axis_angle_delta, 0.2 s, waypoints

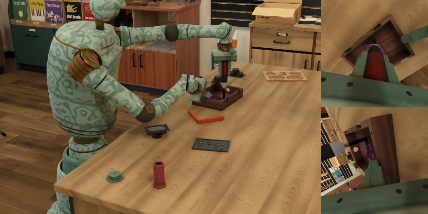R 576 193 64, 41 72 -56, -28 -48 -83, 0. L 660 249 164, 0 1 -100, -98 -18 0, 31. Base. Camera 631 -1896 855, -13 92 -38, 99 12 -3

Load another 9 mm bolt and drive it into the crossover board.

right position: 0.1 0.2 -0.7; rotation: -0.83 0.55 -0.01 0.8
left position: 0.0 0.1 0.0; rotation: -0.48 0.88 0.04 0.1; gripper: 1.8
